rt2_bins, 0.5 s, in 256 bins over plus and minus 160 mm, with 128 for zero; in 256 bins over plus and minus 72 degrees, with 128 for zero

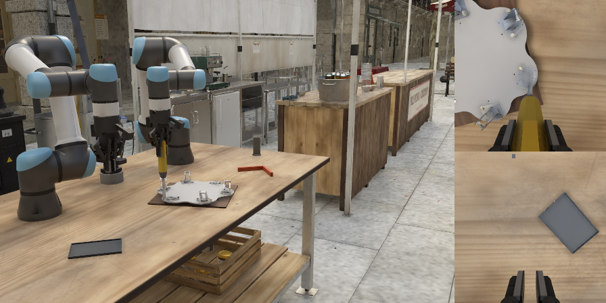R 429 -430 232, 0 0 -100, 0 -100 0, 12. L 390 -127 210, -1 1 -100, 7 -100 -1, 29. Camera 1423 -1412 576, -49 84 -23, 86 50 -2

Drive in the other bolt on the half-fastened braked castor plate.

0 128 128 128 128 128 128 219 150 139 163 128 128 128 209
